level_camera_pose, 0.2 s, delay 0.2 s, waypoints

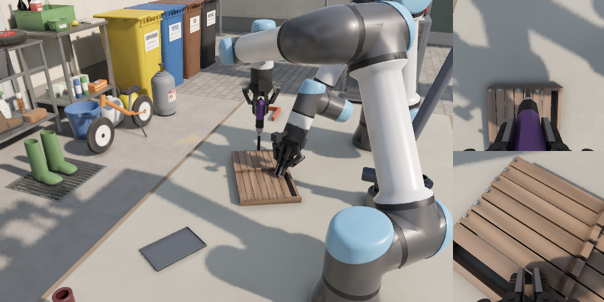R 169 641 1080, -35 90 -27, -61 0 79, 9. L 111 502 1263, -1 100 2, 100 1 7, 28. Camera 1454, -1 47 88, 100 2 0
R542660520465590473439500579009 L528625566499600502600501507028

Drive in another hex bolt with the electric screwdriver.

R542662520466590474439500579010 L529622566498600501600502508018
